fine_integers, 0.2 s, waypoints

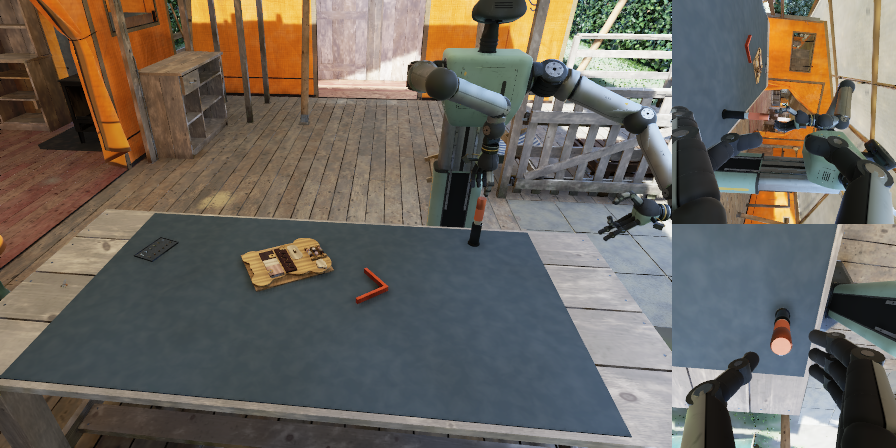R 279 19 255, 0 0 -100, -99 -16 0, 57, tips 0 -38 145, 23 37 147, 0 36 147, -23 37 147. L 449 409 269, -1 -100 0, 0 0 100, 43, tips 0 31 129, 23 -100 131, 0 -30 130, -23 -102 129. Base. Camera 1807 -403 987, -85 -8 -52, -9 100 0
27940,1930,25489,-23957,20301,21,5728,0,-3848,14510,2303,3652,14684,0,3649,14683,-2303,3669,14650,44915,40917,26938,15670,-19,-74,4345,0,3118,12879,2303,-10019,13136,0,-2997,13021,-2303,-10243,12909,0,0,0

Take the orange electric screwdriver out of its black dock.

28205,2158,21569,-23904,20337,27,5783,0,-3901,14500,2303,3689,14688,0,3686,14687,-2303,3699,14703,44914,40927,26935,15722,-7,-93,4376,0,3184,12863,2303,-10332,12827,0,-2966,13009,-2303,-10250,12900,-6,9,-1
